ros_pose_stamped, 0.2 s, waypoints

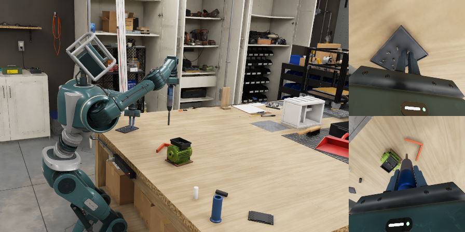R 521 -38 348, 0 0 -100, 34 94 0, 35. L 491 456 17, -13 -21 -97, 86 -51 -1, 9. Base. Camera -424 -1723 795, 48 83 -28, 87 -49 6
right_pose: {position: {x: 0.5208, y: -0.0377, z: 0.3483}, orientation: {x: 0.173, y: 0.985, z: -0.001, w: 0.003}}
right_gripper: {position: 0.0350}
left_pose: {position: {x: 0.4905, y: 0.4561, z: 0.0172}, orientation: {x: 0.862, y: 0.491, z: -0.110, w: 0.059}}
left_gripper: {position: 0.0086}
base: {forward: 0.0000, left: 0.0000, turn_left: 0.000}

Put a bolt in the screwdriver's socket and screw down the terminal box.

right_pose: {position: {x: 0.5205, y: -0.0376, z: 0.3496}, orientation: {x: 0.173, y: 0.985, z: -0.001, w: 0.003}}
right_gripper: {position: 0.0001}
left_pose: {position: {x: 0.4904, y: 0.4561, z: 0.0171}, orientation: {x: 0.862, y: 0.491, z: -0.110, w: 0.059}}
left_gripper: {position: 0.0000}
